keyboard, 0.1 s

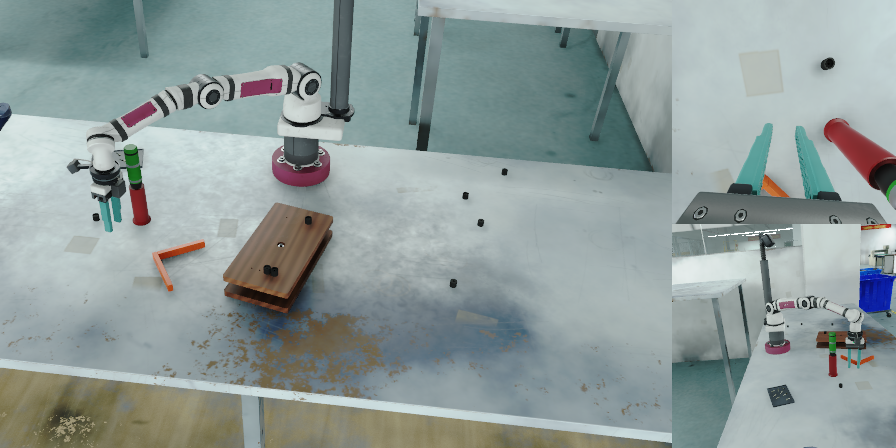R -512 1128 1421, -4 100 4, 31 -2 95, 30. Camera 1191, 2 62 79, 100 -4 0

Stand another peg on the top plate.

> a15 f2 w16 j1
